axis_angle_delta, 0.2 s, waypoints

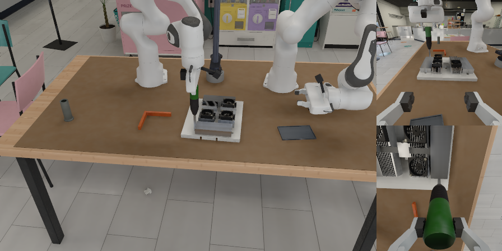R 521 -52 234, -1 3 -100, 100 0 -1, 37. L 449 383 169, 0 -100 0, -100 0 0, 70. Camera 1746 107 939, -80 -12 -59, -13 99 -3

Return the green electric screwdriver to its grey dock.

right position: 0.0 0.0 -0.3; rotation: -0.58 -0.01 0.82 0.2; gripper: 0.0
left position: 0.0 0.0 0.0
